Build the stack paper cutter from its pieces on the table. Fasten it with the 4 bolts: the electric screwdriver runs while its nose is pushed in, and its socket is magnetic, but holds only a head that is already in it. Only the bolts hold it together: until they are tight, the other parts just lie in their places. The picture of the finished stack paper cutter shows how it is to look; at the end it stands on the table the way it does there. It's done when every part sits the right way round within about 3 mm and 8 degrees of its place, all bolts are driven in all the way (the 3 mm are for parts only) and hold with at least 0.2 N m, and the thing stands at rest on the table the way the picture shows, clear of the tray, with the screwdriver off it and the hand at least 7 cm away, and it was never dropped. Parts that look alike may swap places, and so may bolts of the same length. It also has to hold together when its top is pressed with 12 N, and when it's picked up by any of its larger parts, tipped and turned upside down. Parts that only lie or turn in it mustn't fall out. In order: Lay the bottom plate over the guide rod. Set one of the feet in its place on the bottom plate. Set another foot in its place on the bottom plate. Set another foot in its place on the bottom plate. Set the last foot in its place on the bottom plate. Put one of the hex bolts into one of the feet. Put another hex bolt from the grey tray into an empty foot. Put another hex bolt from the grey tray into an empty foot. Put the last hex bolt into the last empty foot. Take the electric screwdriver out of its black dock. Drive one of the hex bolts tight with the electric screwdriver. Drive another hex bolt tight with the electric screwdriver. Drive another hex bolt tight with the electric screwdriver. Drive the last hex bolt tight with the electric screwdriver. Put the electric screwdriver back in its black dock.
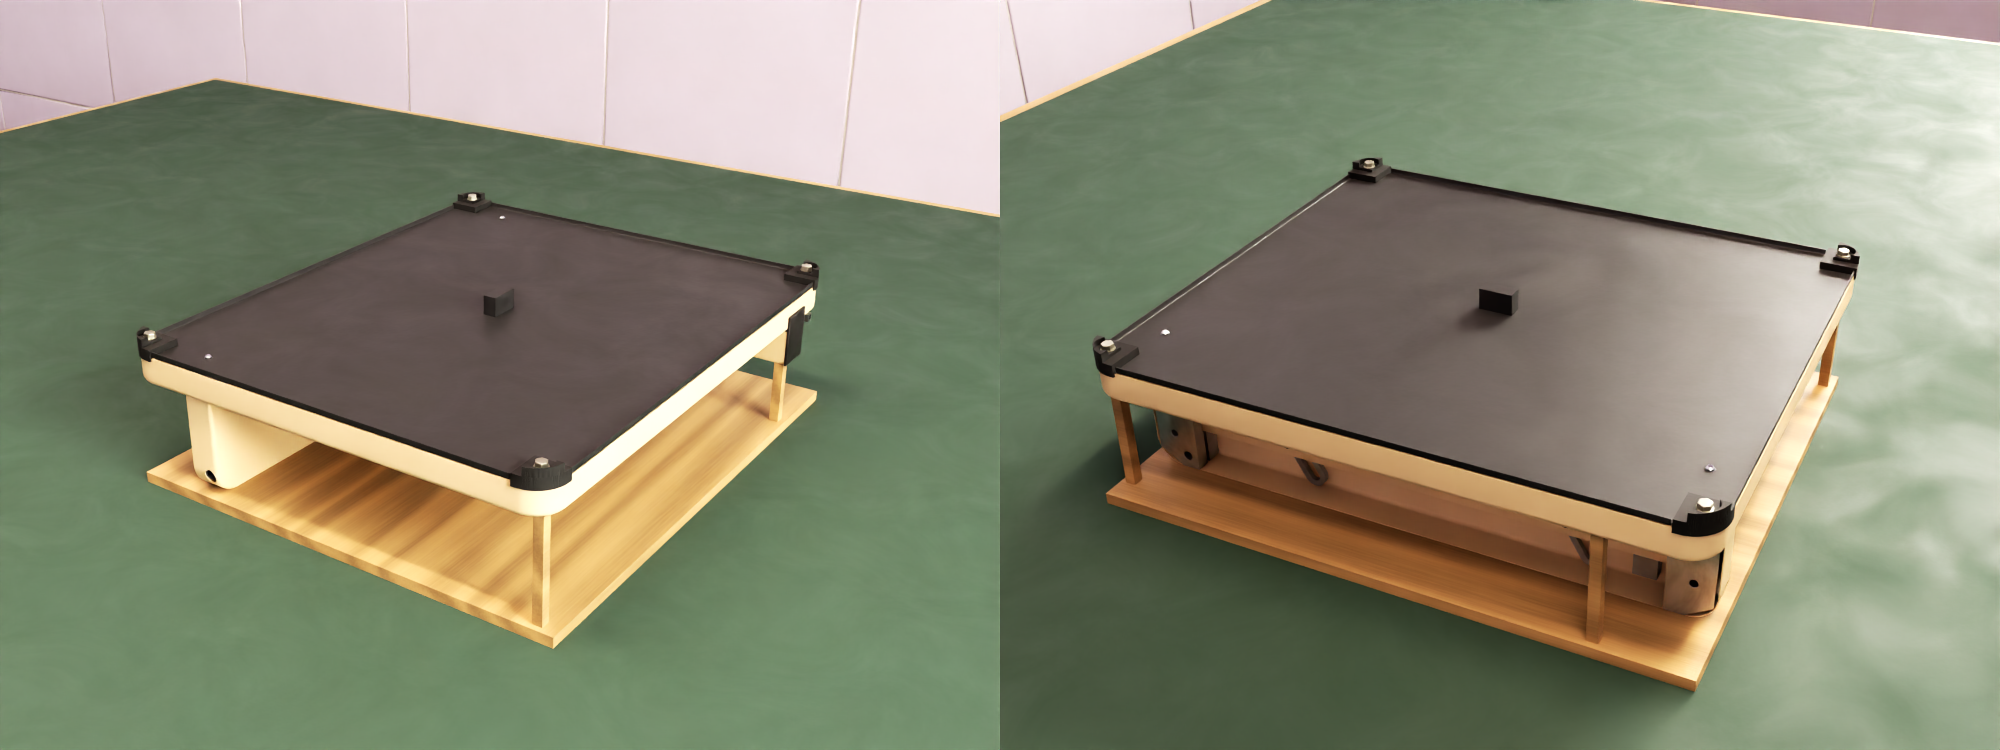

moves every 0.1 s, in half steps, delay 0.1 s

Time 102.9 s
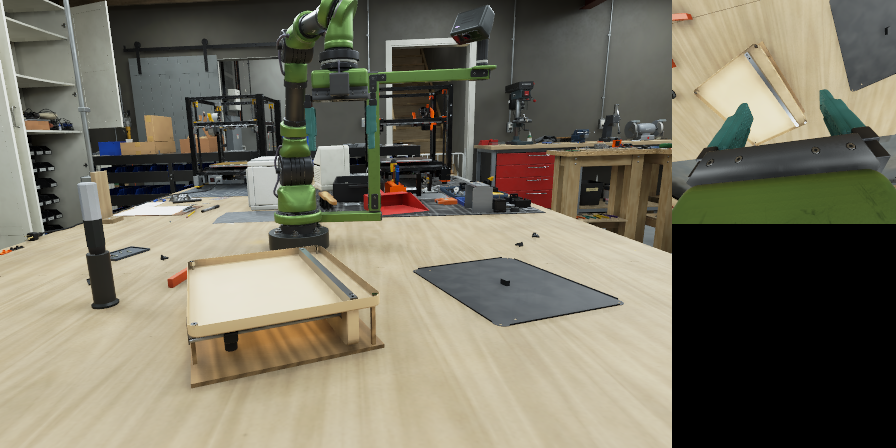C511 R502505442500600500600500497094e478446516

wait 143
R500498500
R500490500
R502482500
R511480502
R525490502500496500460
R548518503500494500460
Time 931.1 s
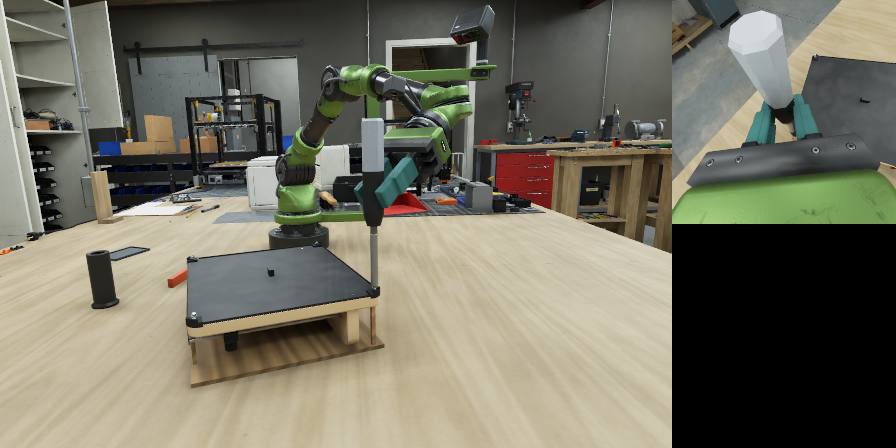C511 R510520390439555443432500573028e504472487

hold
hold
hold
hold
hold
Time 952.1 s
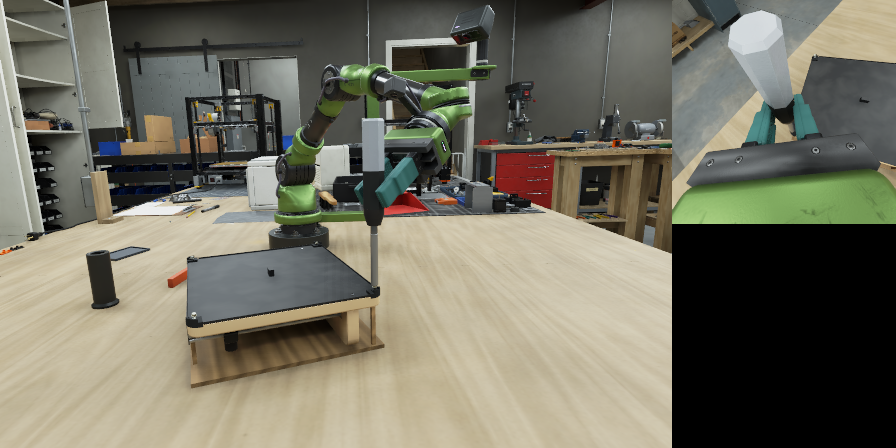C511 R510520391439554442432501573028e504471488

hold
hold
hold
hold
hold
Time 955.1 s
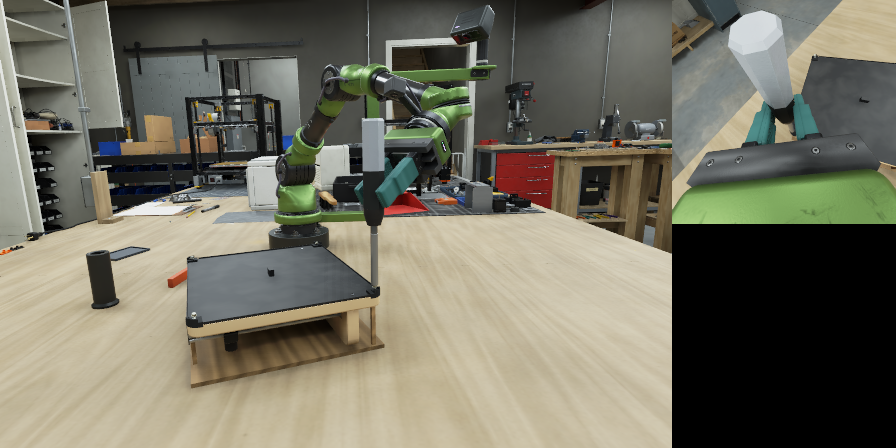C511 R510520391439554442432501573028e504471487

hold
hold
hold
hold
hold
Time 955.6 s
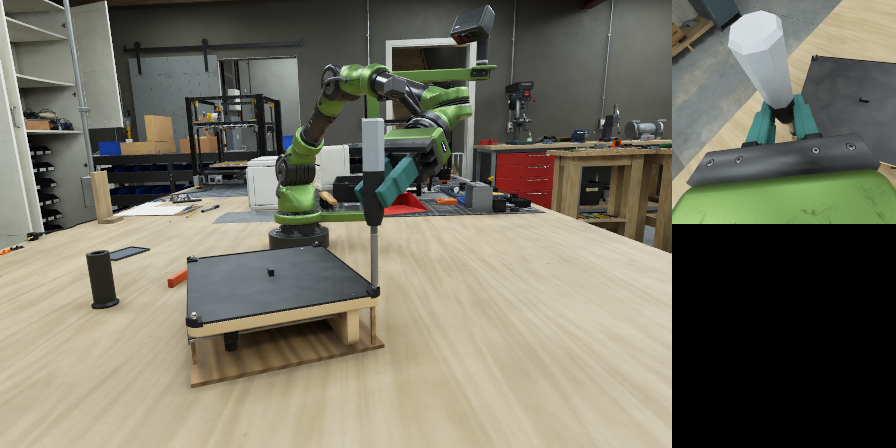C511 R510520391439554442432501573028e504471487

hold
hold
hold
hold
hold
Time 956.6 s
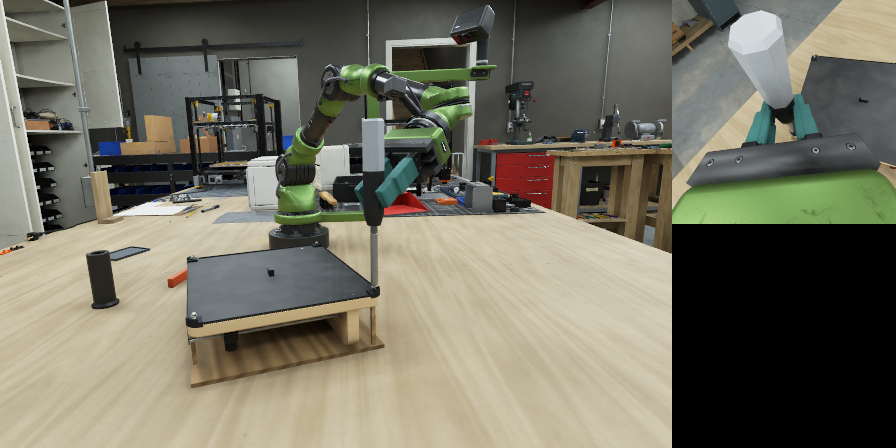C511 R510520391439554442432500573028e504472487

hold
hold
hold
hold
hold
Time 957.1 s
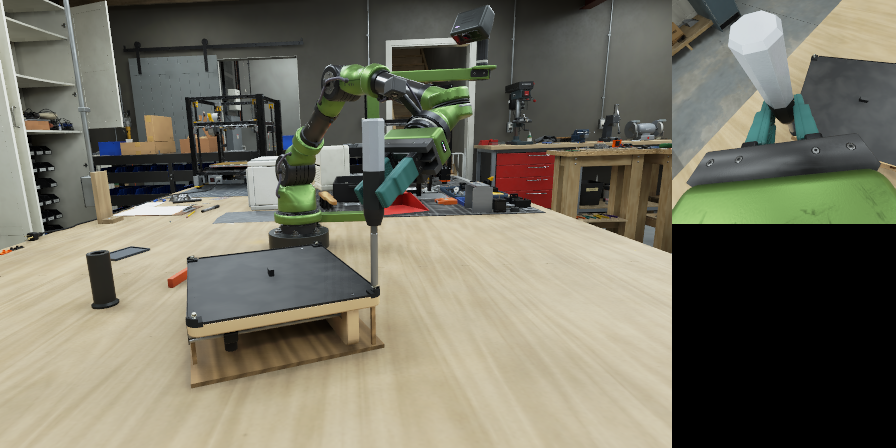C511 R510520391439554443432500573028e504472487

hold
hold
hold
hold
hold
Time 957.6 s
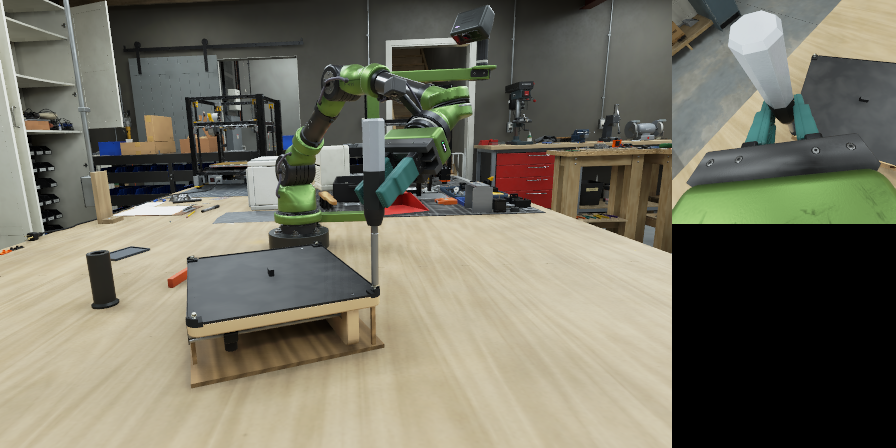C511 R511520391439555442432501573028e504471487

hold
hold
hold
hold
hold
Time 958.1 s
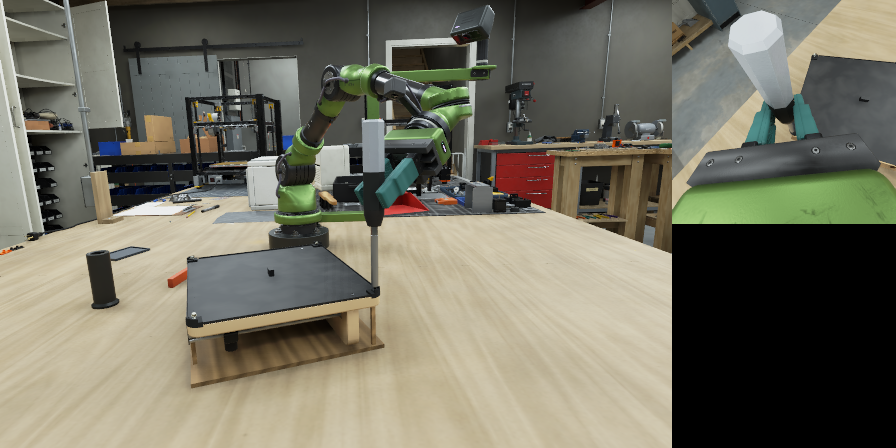C511 R511521391439555443432501573028e504472487

hold
hold
hold
hold
hold
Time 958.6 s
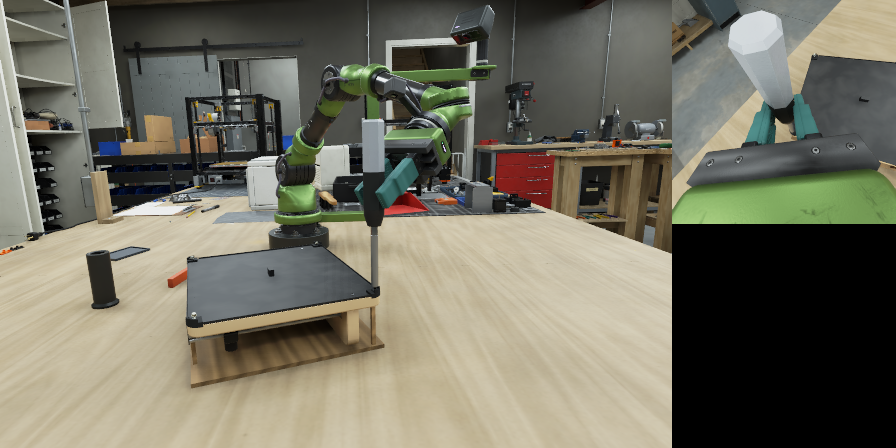C511 R511521391439555443432501573028e504472487

hold
hold
hold
hold
hold
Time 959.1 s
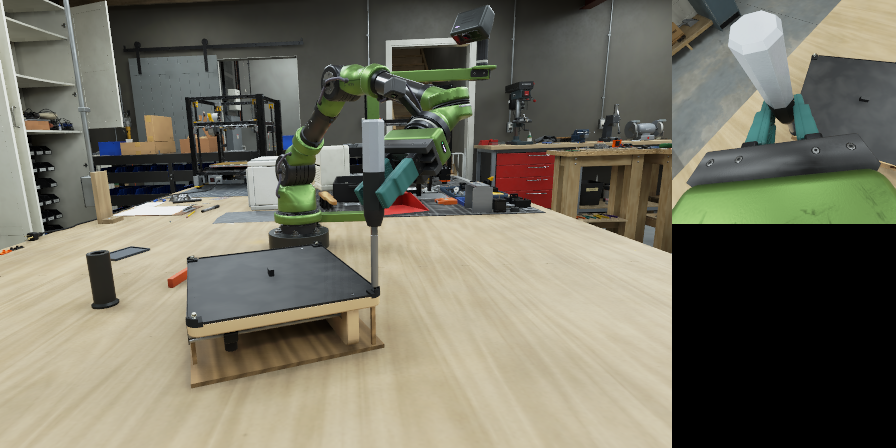C511 R511521391439555443432501573028e504472487

hold
hold
hold
hold
hold
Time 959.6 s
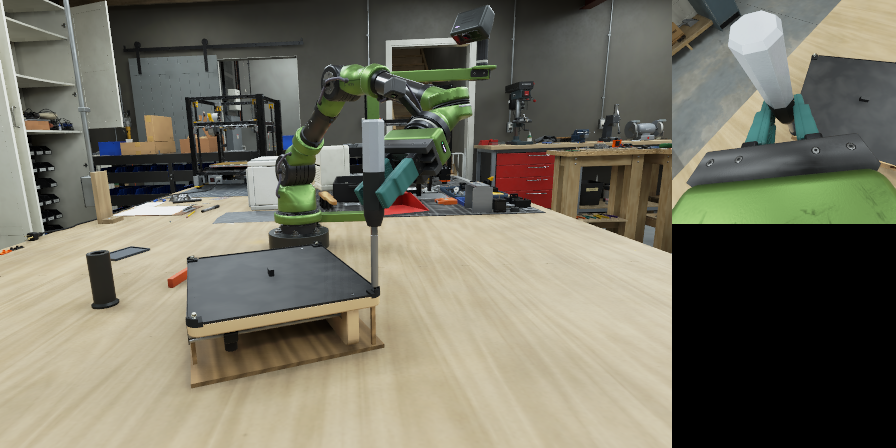C511 R511521391439555443432501573028e504472487

hold
hold
hold
hold
hold
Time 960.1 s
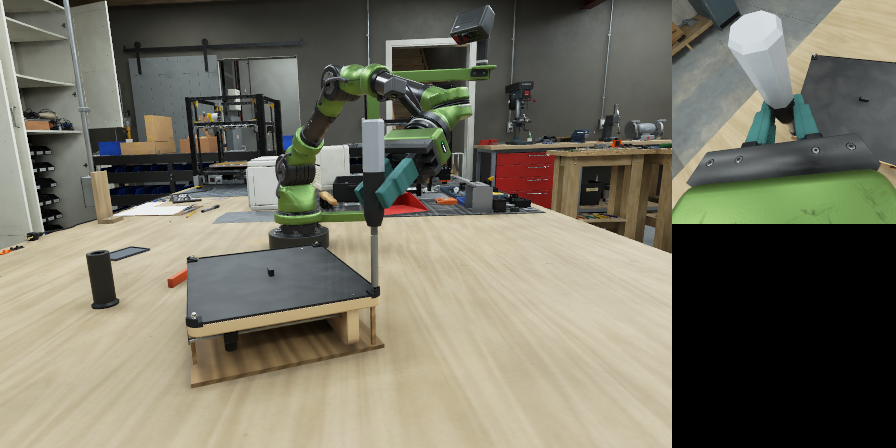C511 R511521391439555443432501573028e504472487

hold
hold
hold
hold
hold
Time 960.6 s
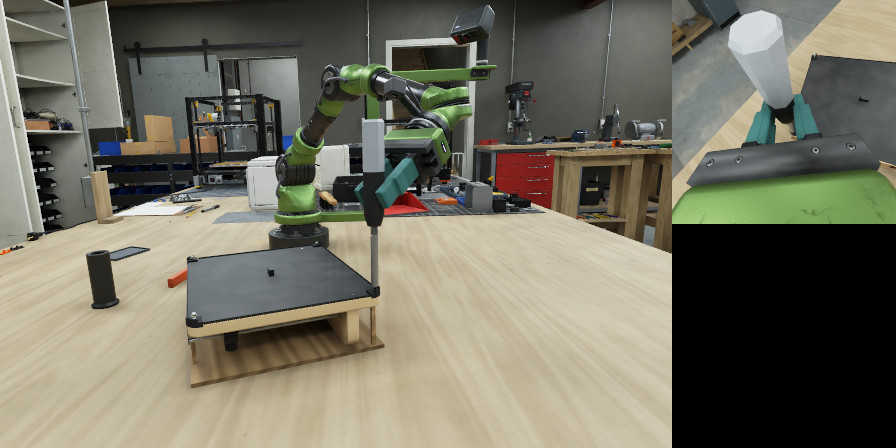C511 R511521391439555443432501573028e504472487

hold
hold
hold
hold
hold
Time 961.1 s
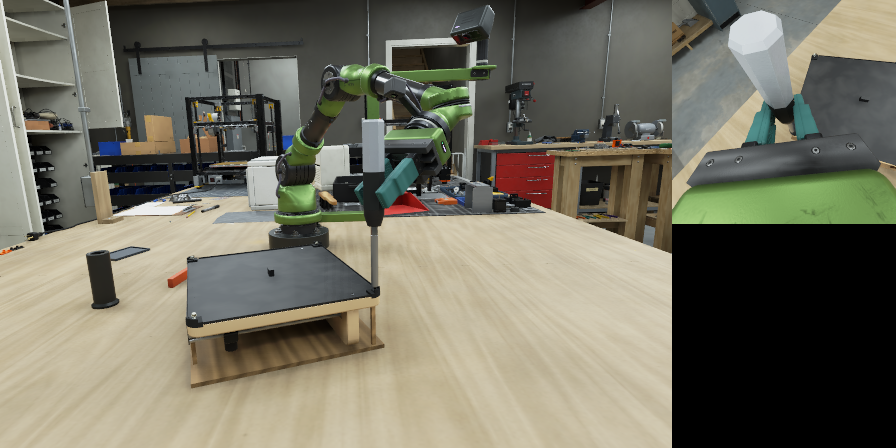C511 R511521391439555443432501573028e504472487

hold
hold
hold
hold
hold
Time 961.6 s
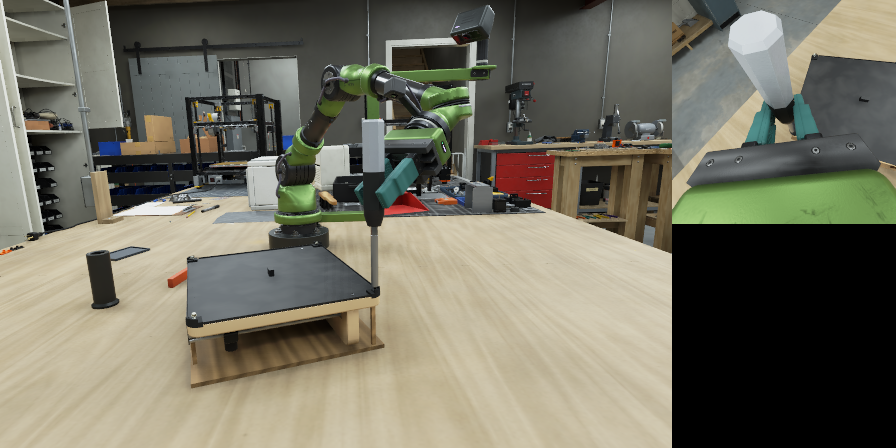C511 R511521391439555443432501573028e504472487

hold
hold
hold
hold
hold
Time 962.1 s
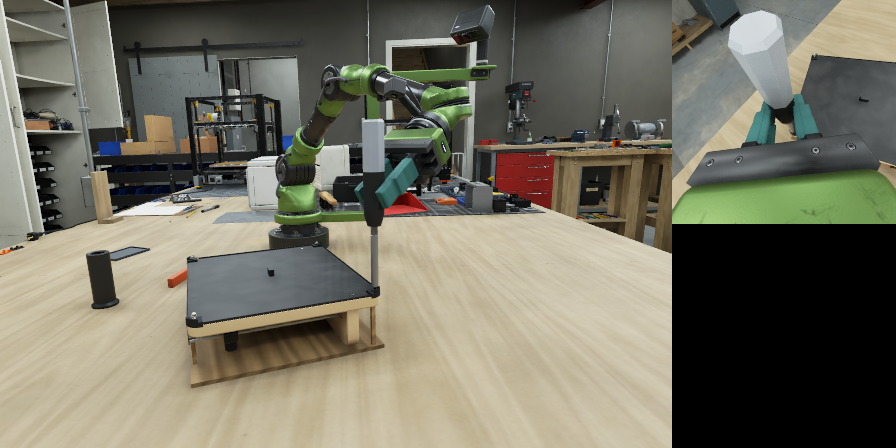C511 R511521391439555443432501573028e504472487

hold
hold
hold
hold
hold
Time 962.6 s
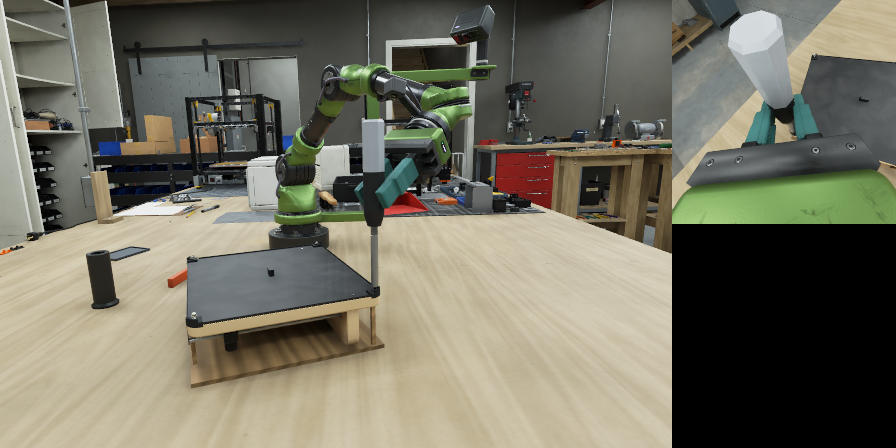C511 R511521391439555443432501573028e504472487

hold
hold
hold
hold
hold
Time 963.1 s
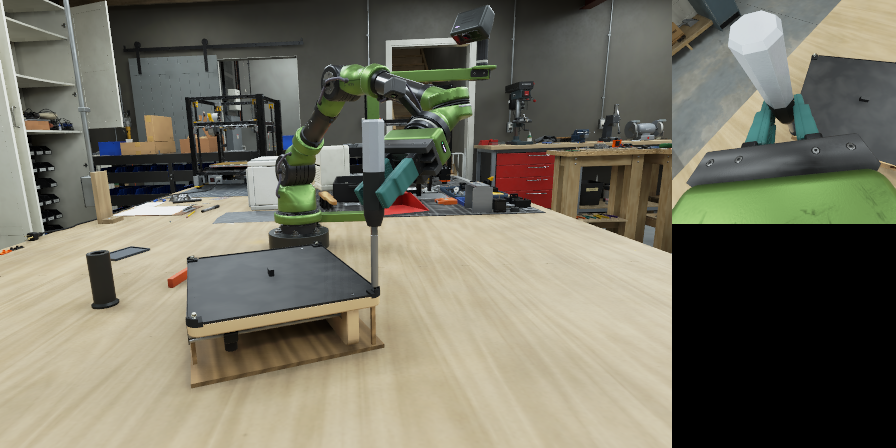C511 R511521391439555443432501573028e504472487

hold
hold
hold
hold
hold
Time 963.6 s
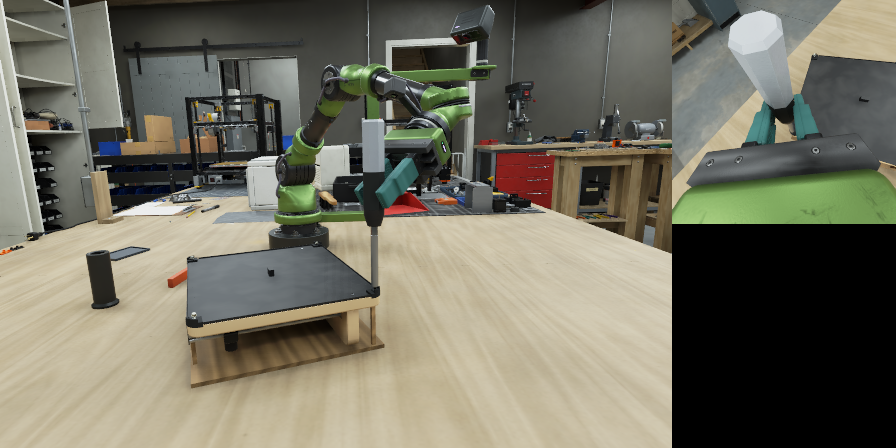C511 R511521391439555443432501573028e504472487

hold
hold
hold
hold
hold
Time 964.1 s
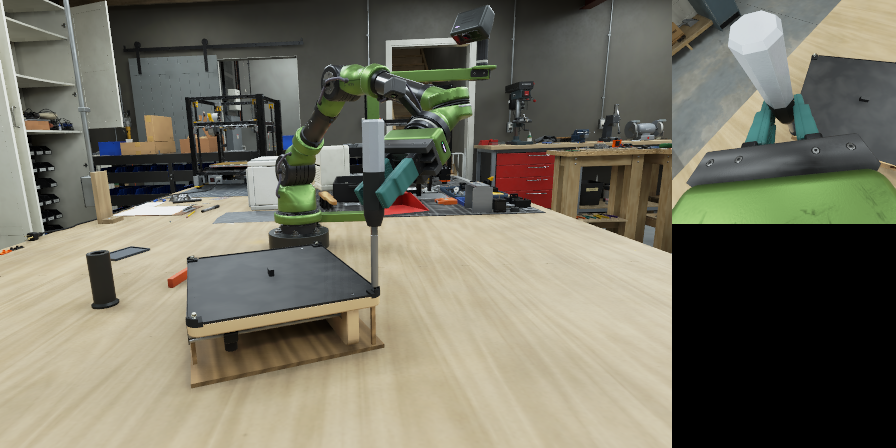C511 R511521391439555443432501573028e504472487

hold
hold
hold
hold
hold
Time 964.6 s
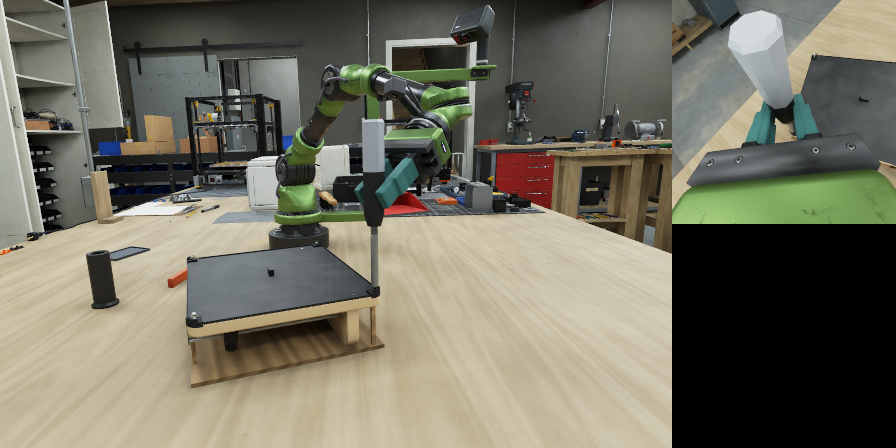C511 R511521391439555443432501573028e504472487

hold
hold
hold
hold
hold
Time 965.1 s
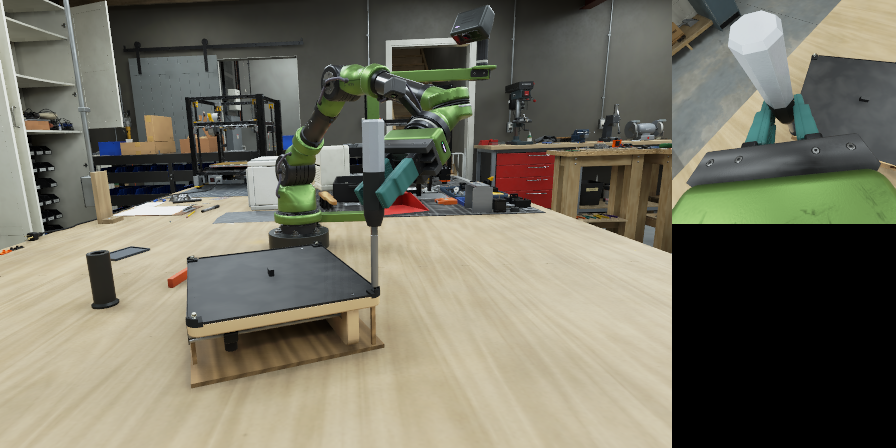C511 R511521391439555443432501573028e504472487

hold
hold
hold
hold
hold
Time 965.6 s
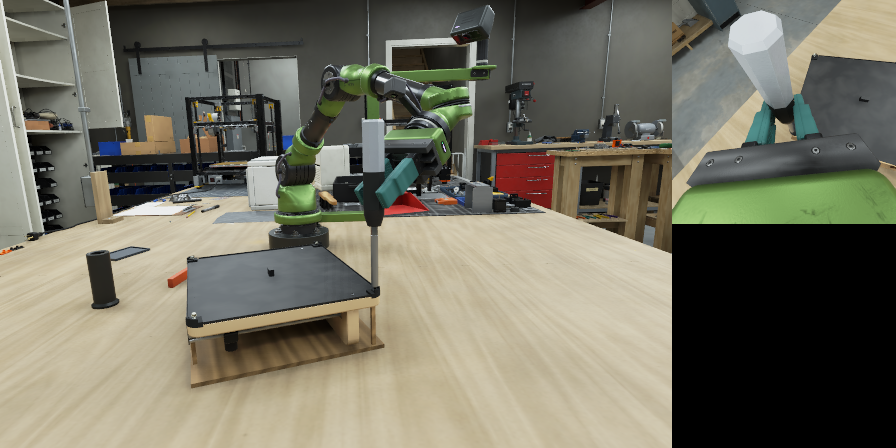C511 R511521391439555443432501573028e504472487

hold
hold
hold
hold
hold
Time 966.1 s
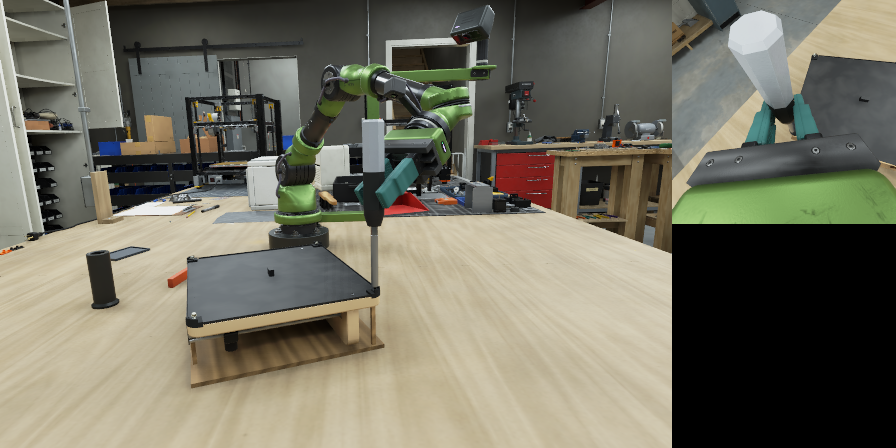C511 R511521391439555443432501573028e504472487

hold
hold
hold
hold
hold
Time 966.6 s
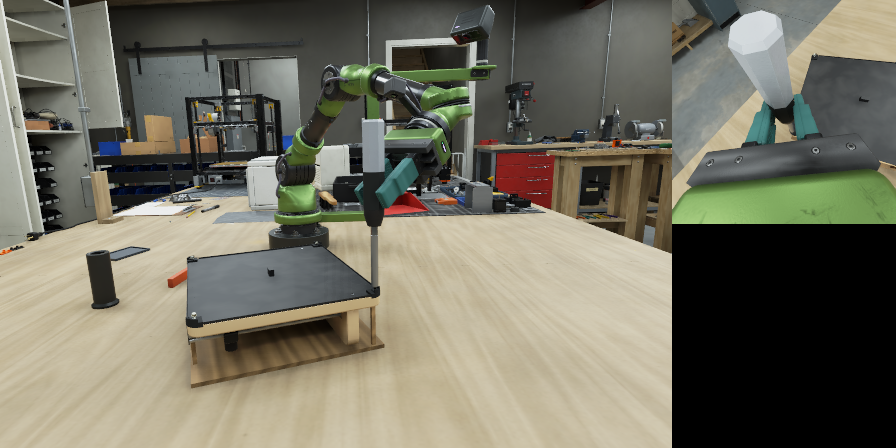C511 R511521391439555443432501573028e504472487

hold
hold
hold
hold
hold
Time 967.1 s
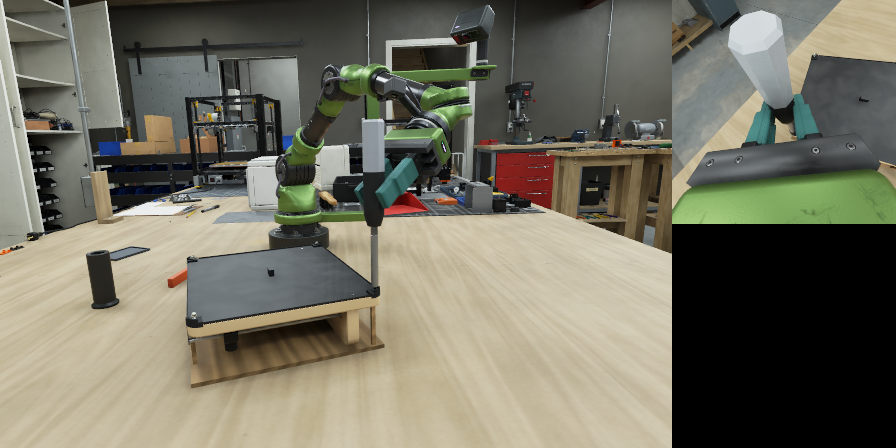C511 R511521391439555443432501573028e504472487

hold
hold
hold
hold
hold
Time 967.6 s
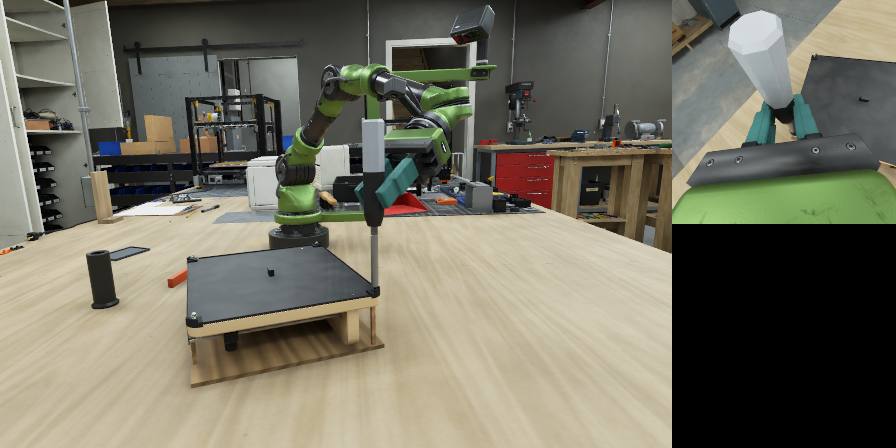C511 R511521391439555443432501573028e504472487

hold
hold
hold
hold
hold
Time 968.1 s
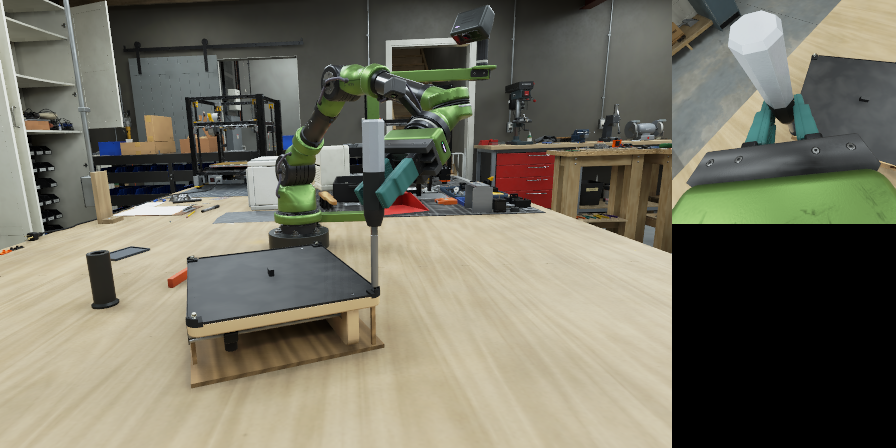C511 R511521391439555443432501573028e504472487

hold
hold
hold
hold
hold
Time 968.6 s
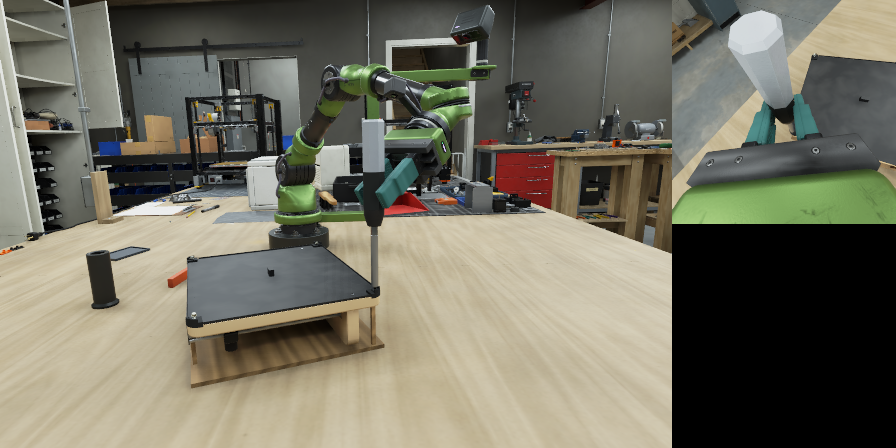C511 R511521391439555443432501573028e504472487

hold
hold
hold
hold
hold
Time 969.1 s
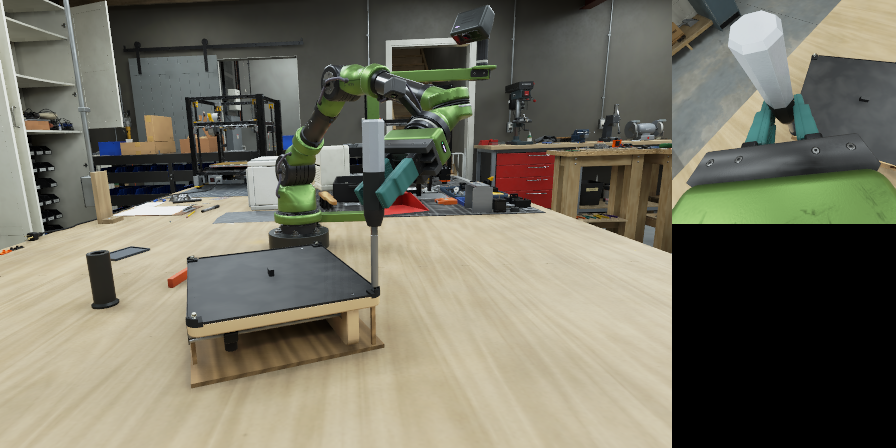C511 R511521391439555443432501573028e504472487

hold
hold
hold
hold
hold
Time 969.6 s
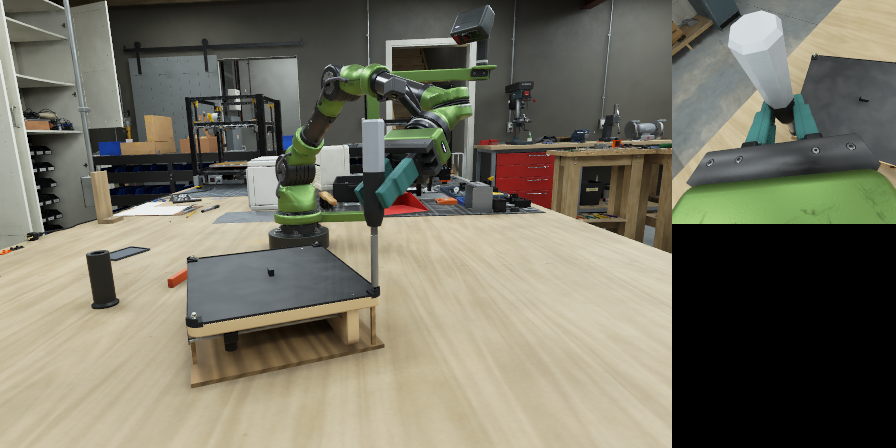C511 R511521391439555443432501573028e504472487

hold
hold
hold
hold
hold
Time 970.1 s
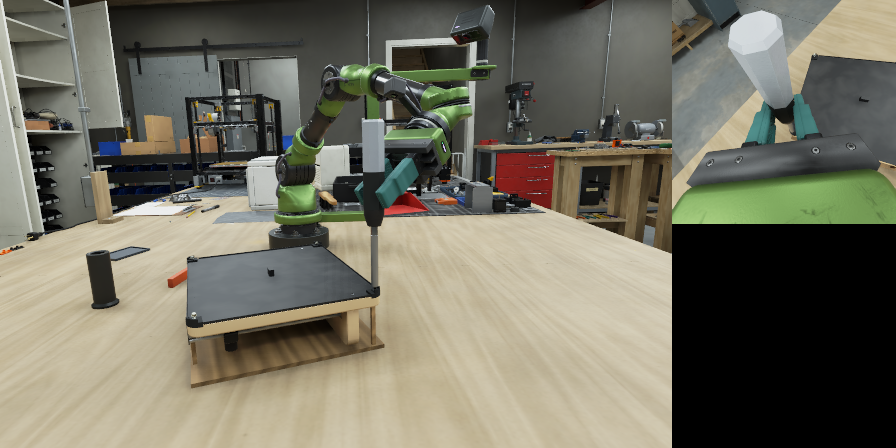C511 R511521391439555443432501573028e504472487

hold
hold
hold
hold
hold
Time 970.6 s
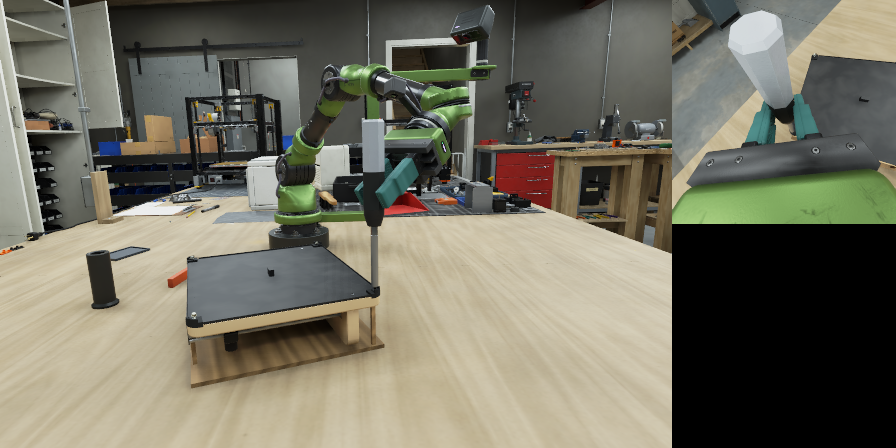C511 R511521391439555443432501573028e504472487

hold
hold
hold
hold
hold
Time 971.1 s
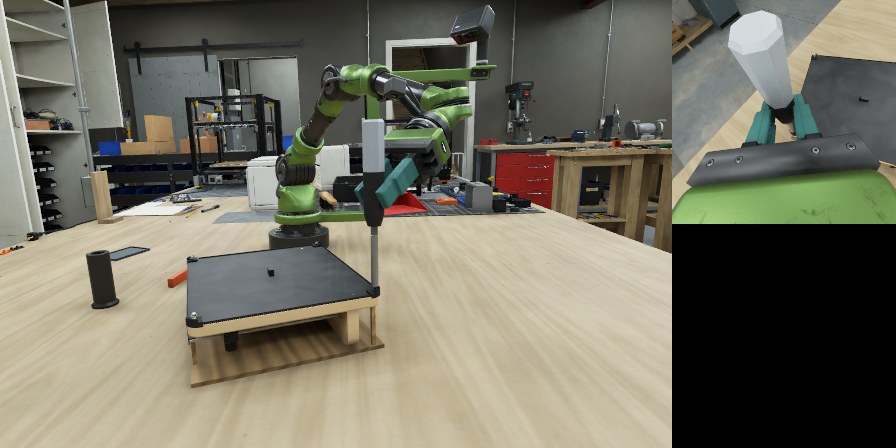C511 R511521391439555443432501573028e504472487

hold
hold
hold
hold
hold
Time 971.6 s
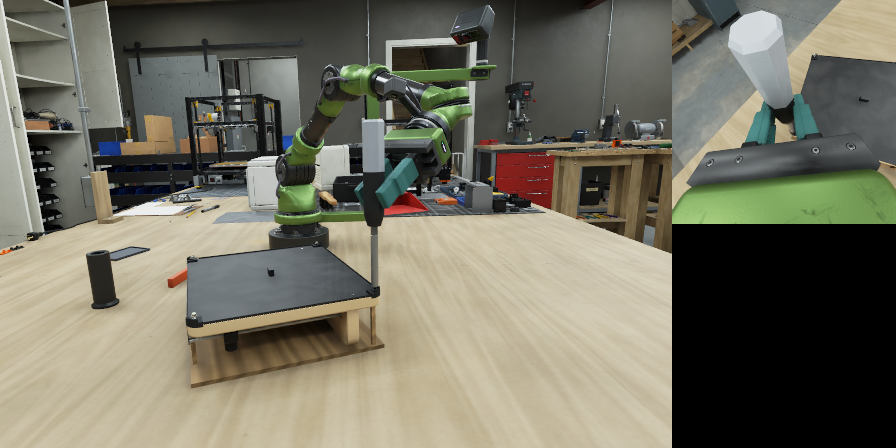C511 R511521391439555443432501573028e504472487

hold
hold
hold
hold
hold
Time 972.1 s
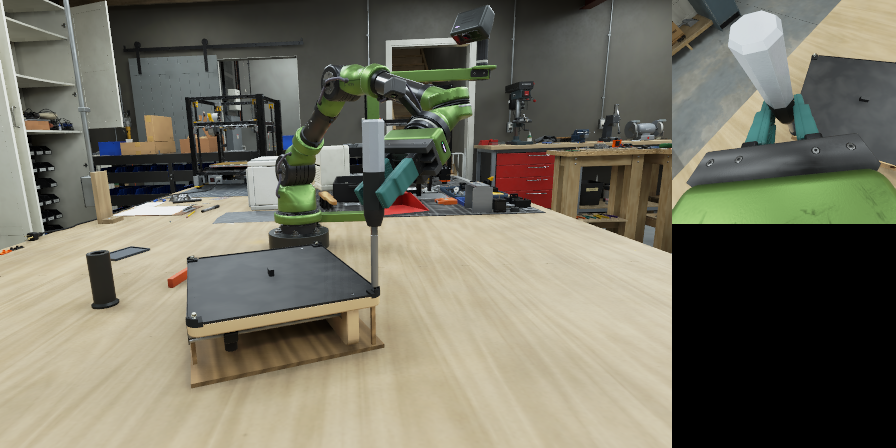C511 R511521391439555443432501573028e504472487

hold
hold
hold
hold
hold
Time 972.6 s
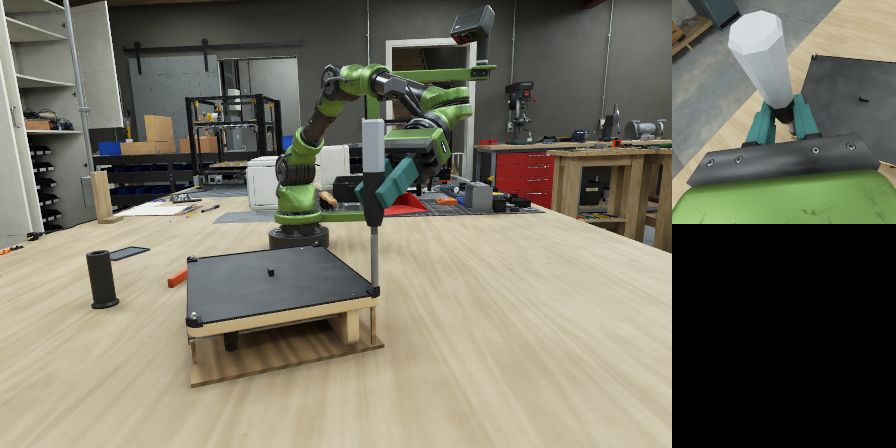C511 R511521391439555443432501573028e504472487

hold
hold
hold
hold
hold
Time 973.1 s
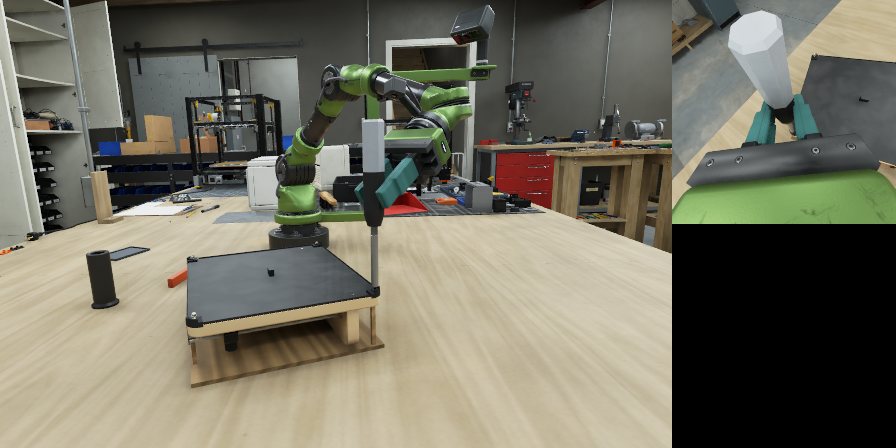C511 R511521391439555443432501573028e504472487

hold
hold
hold
hold
hold
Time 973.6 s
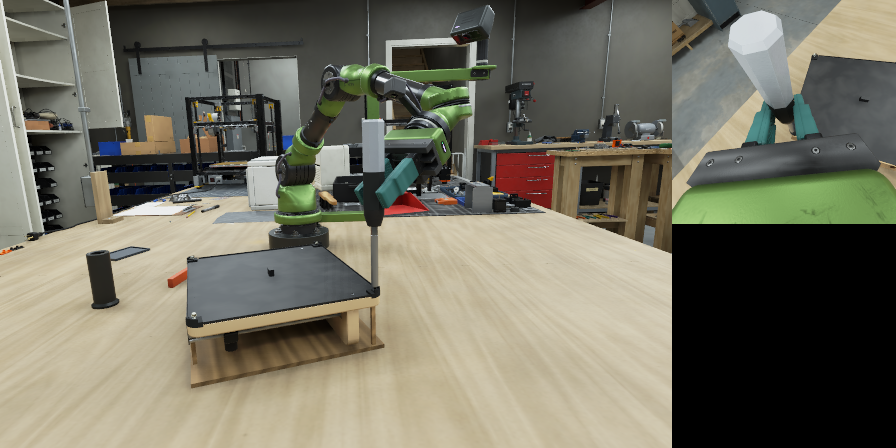C511 R511521391439555443432501573028e504472487

hold
hold
hold
hold
hold
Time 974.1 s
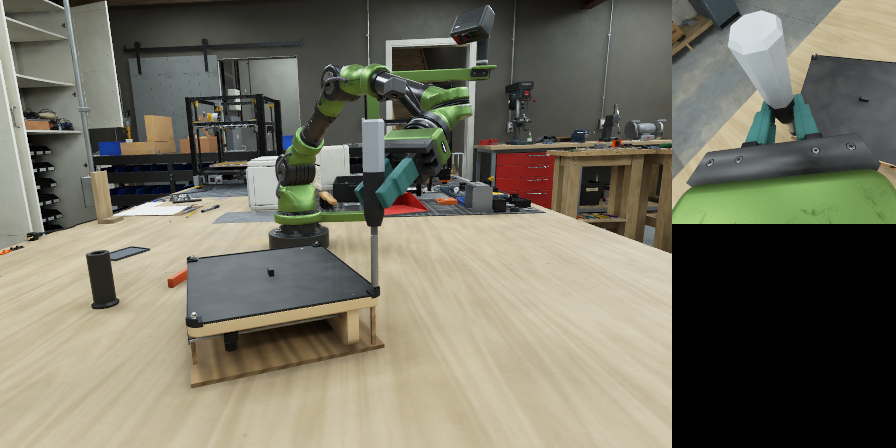C511 R511521391439555443432501573028e504472487

hold
hold
hold
hold
hold
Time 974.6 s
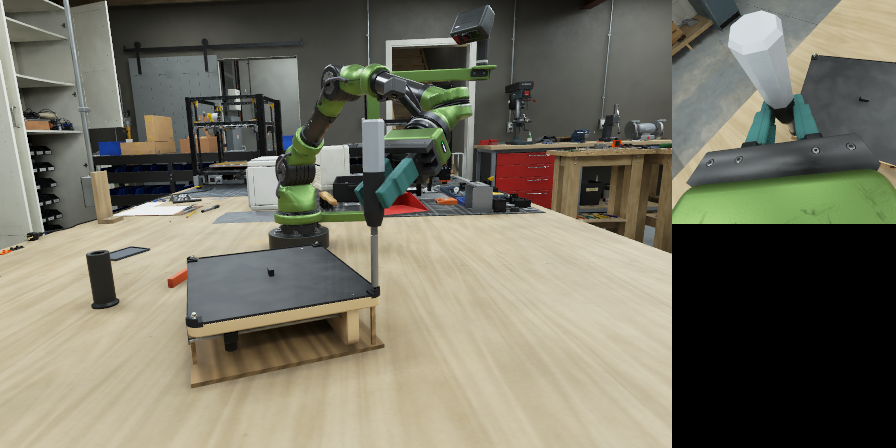C511 R511521391439555443432501573028e504472487

hold
hold
hold
hold
hold
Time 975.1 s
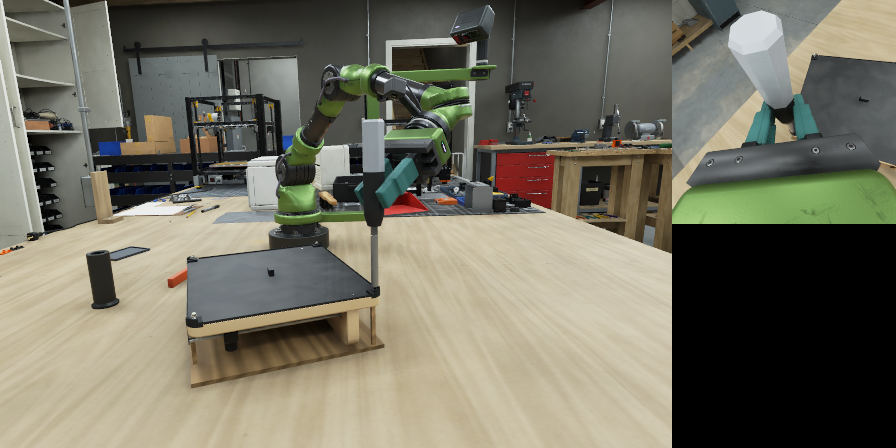C511 R511521391439555443432501573028e504472487

hold
R500504502504500499500
R500506502
hold
hold
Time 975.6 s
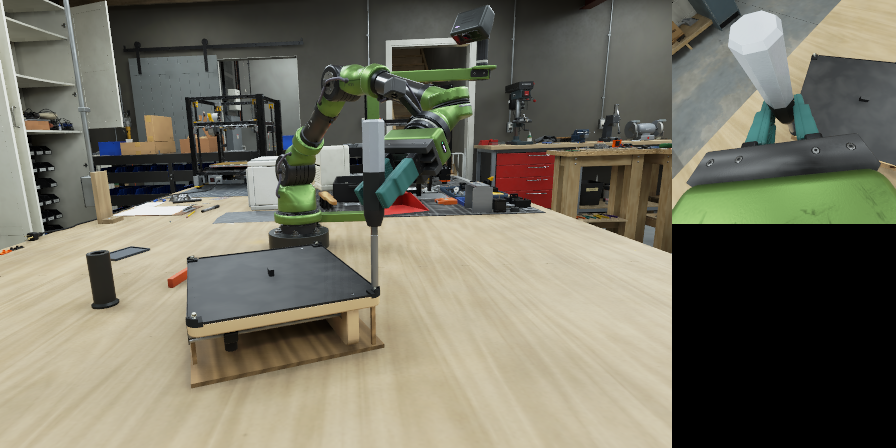C511 R511521391439555443432500573028e504472487

R500508502
R500508502505500497500
R500508502
R501510504
hold
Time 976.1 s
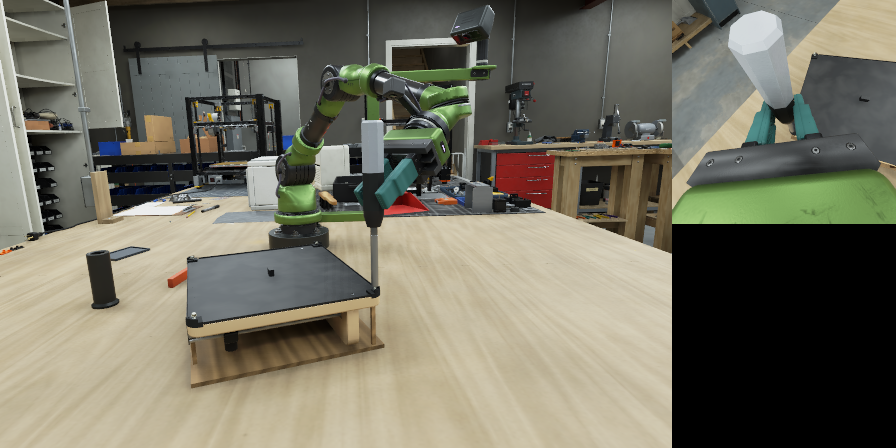C511 R510521391439555443432501573028e504472487

hold
hold
hold
R501510506
hold
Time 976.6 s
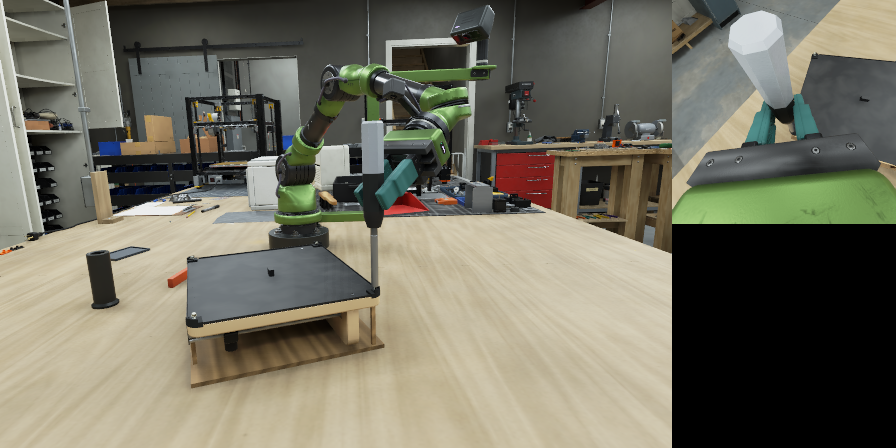C511 R510521391439555443432501573028e504471487

R501510504508500498500
hold
hold
R503510505506502499500
hold
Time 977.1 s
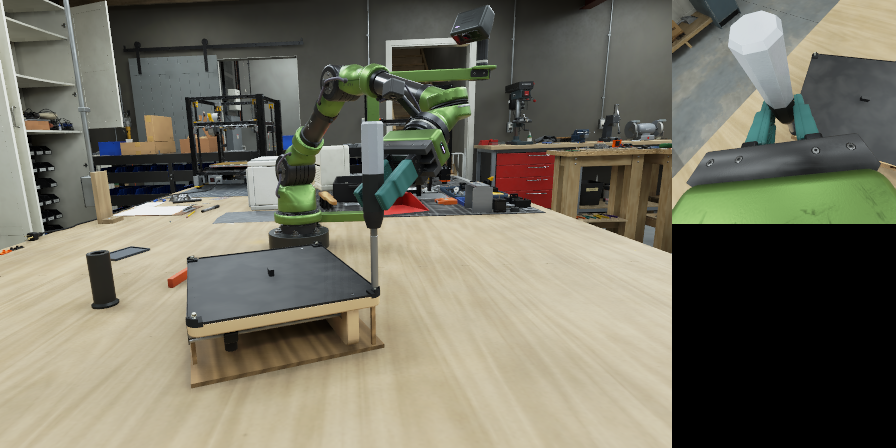C511 R510521391439555443432500573028e504472487

hold
R501512506
hold
hold
hold
